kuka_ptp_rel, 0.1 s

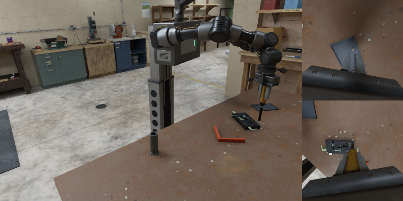R joints 101 1 -130 51 -63 33 84, 671 -143 199, 1 2 -100, 87 -50 0, 28. L joints 79 15 -98 63 -75 -4 149, 599 170 61, 0 -1 -100, -19 98 -1, 12. Torso joints 763. Base. Camera 856 -1283 624, -60 70 -39, 77 63 -5

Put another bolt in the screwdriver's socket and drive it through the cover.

R: PTP_REL {A1 0.01, A2 0.03, A3 0.02, A4 0.05, A5 0.00, A6 -0.04, A7 0.02}
R: GRIP(0.0)
L: PTP_REL {A1 -0.40, A2 -0.36, A3 -0.25, A4 -1.27, A5 0.53, A6 0.14, A7 -0.85}
